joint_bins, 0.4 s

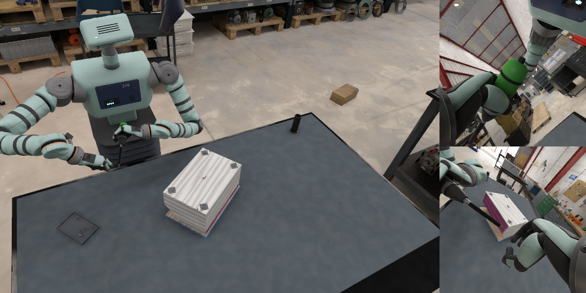R joints 67 67 -43 105 131 -79 11, 469 -148 295, -16 15 -98, 43 90 6, 4, tips 15 27 90, 15 52 92, 5 36 62. L joints 27 23 -33 128 104 -52 -26, 297 -75 278, -6 -84 -55, 3 54 -84, 0, tips 12 -34 103, 17 -39 104, 4 -37 101. Torso joints 248. Base. Camera 1314 -112 1151, -64 34 -69, 42 90 5

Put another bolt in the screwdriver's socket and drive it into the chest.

128 128 128 128 128 128 128 15 128 128 128 128 128 128 128 128 128 104 164 166 149 142 148 194 0 128 128 128 128 128 128 128 128 128 128 128 128 128
